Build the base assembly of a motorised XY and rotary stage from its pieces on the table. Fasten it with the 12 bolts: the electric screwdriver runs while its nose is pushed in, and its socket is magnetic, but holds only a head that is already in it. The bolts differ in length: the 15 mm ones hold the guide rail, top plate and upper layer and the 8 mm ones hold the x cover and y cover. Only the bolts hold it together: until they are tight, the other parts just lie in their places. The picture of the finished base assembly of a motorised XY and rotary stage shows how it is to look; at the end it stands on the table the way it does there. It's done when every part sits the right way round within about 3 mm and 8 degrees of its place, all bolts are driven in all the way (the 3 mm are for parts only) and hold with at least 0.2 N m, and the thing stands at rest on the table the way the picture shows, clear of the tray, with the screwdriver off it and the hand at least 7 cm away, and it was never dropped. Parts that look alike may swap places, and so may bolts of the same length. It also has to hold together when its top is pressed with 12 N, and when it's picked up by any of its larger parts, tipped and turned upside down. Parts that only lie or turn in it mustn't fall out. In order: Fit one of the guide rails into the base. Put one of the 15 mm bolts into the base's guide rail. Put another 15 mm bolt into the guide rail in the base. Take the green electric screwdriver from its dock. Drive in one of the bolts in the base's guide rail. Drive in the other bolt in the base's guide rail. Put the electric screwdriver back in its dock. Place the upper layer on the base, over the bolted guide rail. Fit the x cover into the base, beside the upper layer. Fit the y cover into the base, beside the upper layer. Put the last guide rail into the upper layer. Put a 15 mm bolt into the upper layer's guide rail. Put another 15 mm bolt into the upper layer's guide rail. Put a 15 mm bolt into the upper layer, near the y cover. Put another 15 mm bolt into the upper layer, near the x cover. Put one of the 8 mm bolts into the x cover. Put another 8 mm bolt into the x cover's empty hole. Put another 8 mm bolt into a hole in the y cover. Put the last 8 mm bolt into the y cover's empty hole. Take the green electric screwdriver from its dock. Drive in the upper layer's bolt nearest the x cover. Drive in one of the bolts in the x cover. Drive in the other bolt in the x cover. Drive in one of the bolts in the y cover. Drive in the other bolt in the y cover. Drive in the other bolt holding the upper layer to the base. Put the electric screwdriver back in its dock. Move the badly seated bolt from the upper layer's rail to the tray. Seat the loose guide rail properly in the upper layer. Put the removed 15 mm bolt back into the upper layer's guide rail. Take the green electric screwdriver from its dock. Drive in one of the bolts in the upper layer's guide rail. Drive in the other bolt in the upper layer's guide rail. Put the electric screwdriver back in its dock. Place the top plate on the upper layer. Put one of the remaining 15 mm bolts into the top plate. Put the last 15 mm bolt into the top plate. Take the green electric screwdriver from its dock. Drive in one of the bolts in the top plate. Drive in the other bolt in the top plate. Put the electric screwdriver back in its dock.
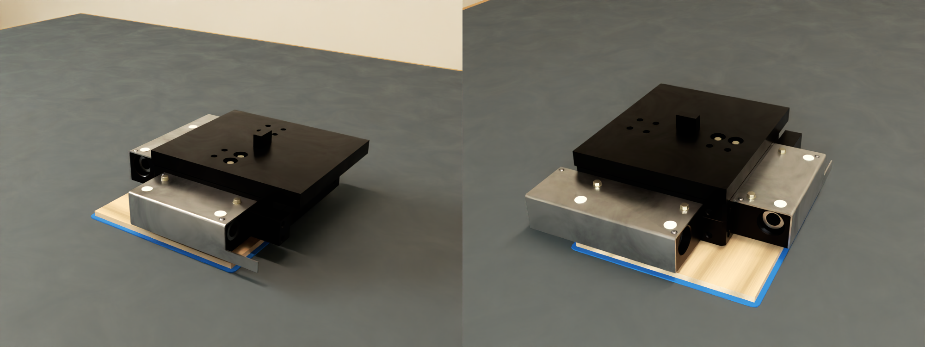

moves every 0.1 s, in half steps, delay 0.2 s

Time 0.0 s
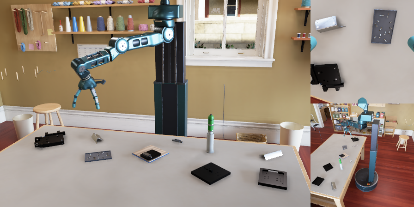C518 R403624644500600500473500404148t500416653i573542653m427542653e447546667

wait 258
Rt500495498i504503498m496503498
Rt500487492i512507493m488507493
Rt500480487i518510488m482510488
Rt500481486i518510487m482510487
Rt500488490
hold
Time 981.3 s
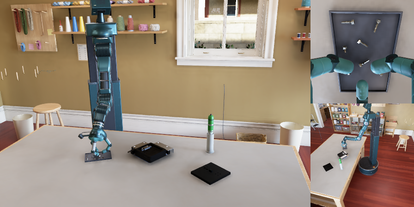C518 R416692622500600500530500595029t500477636i520512636m480512636e416638704

R503482497514498515500t500510495i488493492m513493492
R503492497517498518500t500514492i483490487m518490487
R501510498514498515500t500512494i485492490
R501522498510498508500t500494506i507504508m492505508
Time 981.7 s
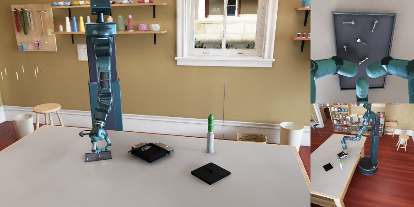C518 R416689622492599507529495596010t500485633i511507631m489506631e417636701

R500518500t500491507m491505508
hold
hold
hold
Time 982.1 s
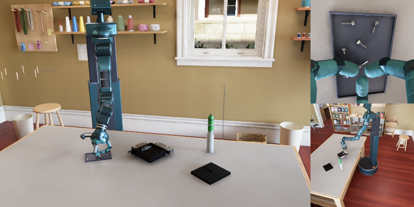C518 R416692622487598514528490595015t500484636i513508635m486508635e419634696

hold
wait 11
R500502500t500504500i497498500m503498500
R500504500t500502499i498499499m502499499
R500508500t500503498i495497497m504497497
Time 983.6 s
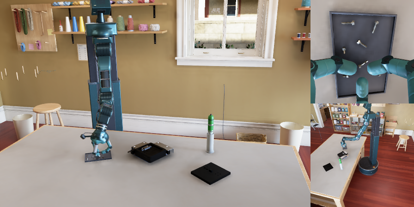C518 R416692622487598513528491596019t500482636i515509637m484509637e419634696

R500512500t500503498i495497497m504497497
R500514500i496498498
R498514499
R498512499t500501500m502499500
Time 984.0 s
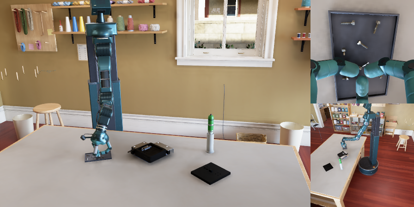C518 R416694622487598514528490595009t500486635i510506634m489506634e419634696

Rt500501500i499499500
Rt500501500
Rt500502500m501499500
Rt500499502i503502503m497501503
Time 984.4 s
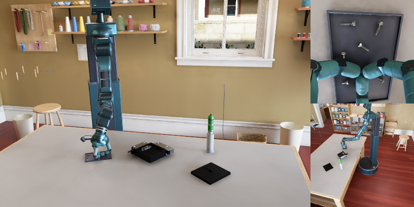C518 R416696622487598513528491595005t500488634i509505634m491505634e419634696

hold
hold
R500504500
hold
R500504500
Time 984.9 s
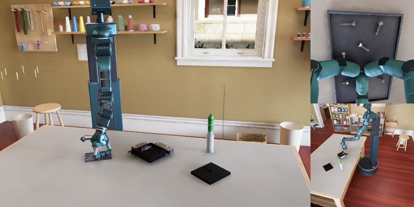C518 R416696622487598513528491596009t500487636i511507637m489507637e419634696

hold
hold
Rt500505500i496498500m504498500
hold
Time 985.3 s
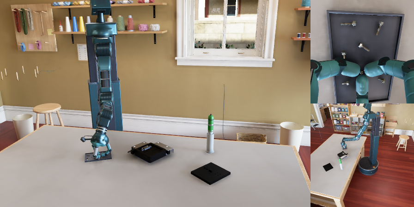C518 R416696622487598513528491596009t500487636i511507636m489507636e419634696

Rt500505500i496498500m504498500
R501504503t500499500i496498501m500500499
hold
Rt500501499i501500500m502499499
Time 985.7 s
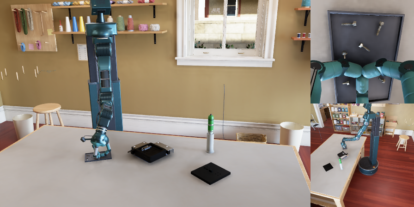C518 R416696622487598513528491596002t500491637i508504636m491505637e419633696

Rt500504498i499499499m505497498
Rt500505498i498499498m506497497
Ri497498498
R499504502
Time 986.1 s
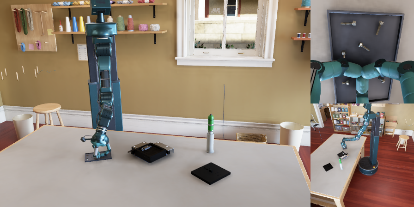C518 R416696622487598513528491596001t500491636i506504635m491505637e419634696

hold
hold
Rm505497496
R499502502
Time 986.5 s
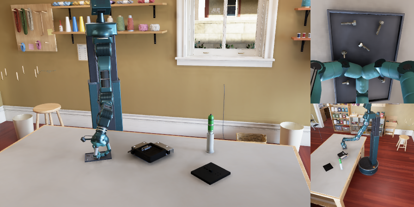C518 R416696622487598513528491596000t500491636i506504635m492505637e419634696

R499496502
R499492502
R500490500
R500492500
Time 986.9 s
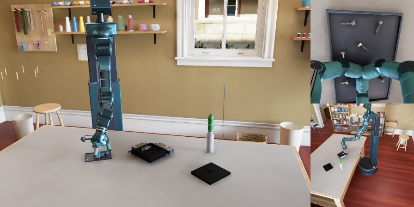C518 R416696622487598513528491595000t500492636i506504635m492505637e419634696

R500494500
hold
hold
hold
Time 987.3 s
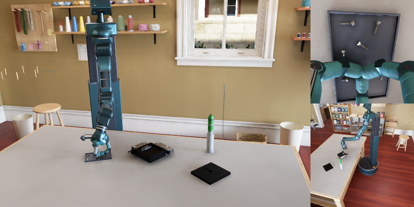C518 R416694622487598513528491595000t500492636i506504635m492505637e419634697

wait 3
R499492502498504499500
R499482504494508498500
R498482508489514494500
R496490511484522491500
R496496513480528489500
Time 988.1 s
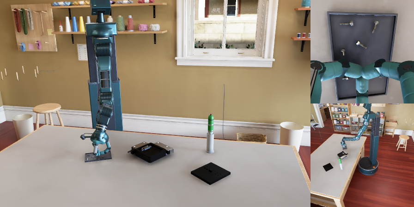C518 R416692622488599512531492595000t500492636i506504635m492505637e419634697

R496498513478530489500i497499499m506497496
R496498513478530489500m506497496
R496496513478530489500t500502498m506497495
R496496513478530489500i497499498m506498495
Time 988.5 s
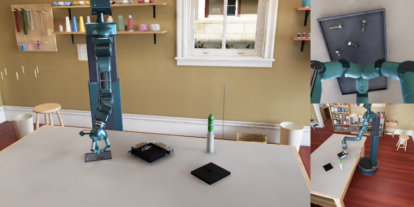C518 R415691624496600500547502588000t500492636i506504635m492505637e417638705

R496498513478530489500i497499498m506498495
R496500513480526489500i497499498
R498502514482522492500i497499499m505498496
R498512512487516494500i497499499m505498496
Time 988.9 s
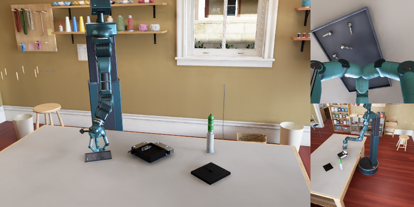C518 R415690626503599485565510575000t500491636i506504635m492505637e416642714

R497524510495510496500i497499499m506498496
R498526508498504499500i497499499m506498496
R498518506i497499499
R500508506500500500500i497499498m506498495
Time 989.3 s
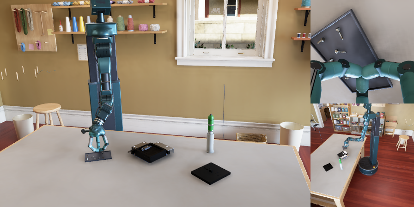C518 R414692628505597475574513566000t500491636i506504635m492505637e416644720

R499502504i497499498m506498495
R498502506i497499498m506498495
R498502506i497499499
R500498506i497499499m506498496
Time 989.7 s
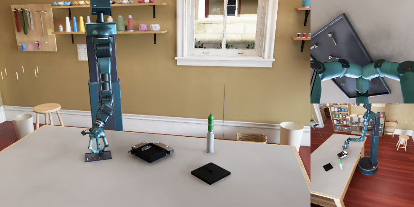C518 R414695630505597475575513565000t500491636i506503635m492505637e415644721

R500496506i497499499m506498496
R499496504504500501500i497500498m506498495
R499496504510500501500i497500498
R499496502516500503500i497500498
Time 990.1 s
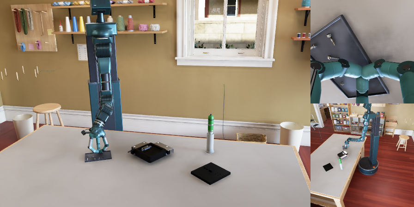C518 R414694630505597474574513565000t500491637i506503635m492505637e415644722

R499498502518500504500t500503499i497500499
R499498502518500504500i497499498
R501496504518500504500i497499498
R500498506518500504500i497499497
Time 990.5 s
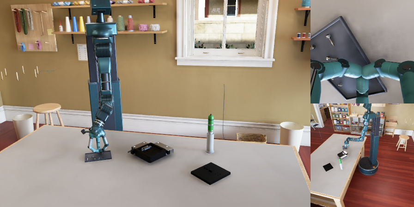C518 R414694631503599483574509566001t500491636i506504635m492505636e416643718

R500498506518500504500i496499497
R498500506514500502500i496499496m505498496
R498500506508500502500i495498496m505498497
R499500504504500501500i495498495m505498497
